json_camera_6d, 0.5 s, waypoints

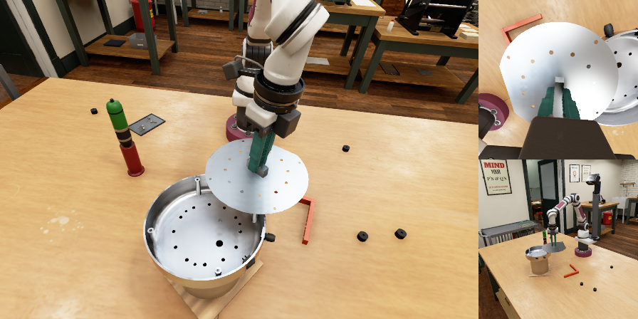R 34 5 462, -12 66 74, -69 48 -55, 12. Camera 552, 5 -72 -69
{"arm": {"position": [0.034, 0.005, 0.462], "rotation": [0.714, 0.576, -0.399, -0.689, 0.476, -0.546], "gripper": 0.012}}

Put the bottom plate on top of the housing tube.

{"arm": {"position": [-0.021, 0.043, 0.419], "rotation": [0.714, 0.573, -0.401, -0.688, 0.472, -0.550], "gripper": 0.000}}
